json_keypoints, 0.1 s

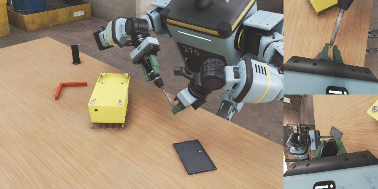R 518 74 224, 34 74 -58, 18 -66 -73, 32. L 512 188 130, 0 -55 -83, -100 -1 1, 15. Base. Camera 1160 668 656, -61 -61 -51, -71 70 0
{"right": {"points": [476.8, -14.9, 294.0, 513.4, 91.0, 243.7, 522.9, 56.5, 205.3]}, "left": {"points": [512.1, 254.3, 229.8, 494.4, 187.8, 129.9, 529.3, 188.0, 129.7]}, "base": [0.0, 0.0, 0.000]}

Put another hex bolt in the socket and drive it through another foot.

{"right": {"points": [476.1, -18.8, 298.0, 515.6, 76.2, 235.4, 519.3, 62.8, 220.7]}, "left": {"points": [513.1, 255.4, 228.3, 495.5, 188.9, 128.4, 530.3, 189.1, 128.2]}, "base": [0.0, 0.1, 0.000]}
